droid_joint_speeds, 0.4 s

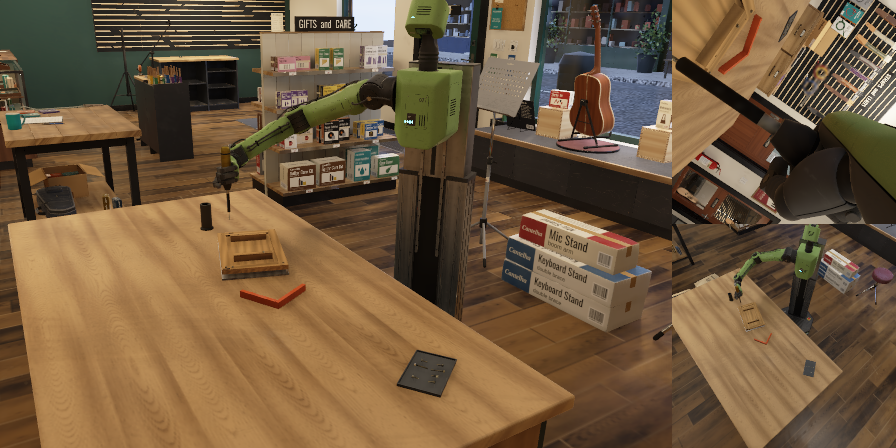R joints -14 69 72 45 -25, 522 -531 238, 98 -20 -5, 20 98 -4, 0, tips 35 64 102, 20 38 67, 5 37 67, -10 34 61. Torso joints 712. Base. Camera 1900 690 750, -82 -46 -34, -49 87 1

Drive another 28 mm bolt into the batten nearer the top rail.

[-0.02, 0.01, 0.31, -0.24, -0.01, 1.00, 0.000, 0.000, 0.000, 0.004, -0.002, 0.000, 0.000, 0.000, 0.000, 0.000, 0.000, 0.000, 0.000, 0.000, 0.000, -0.033]
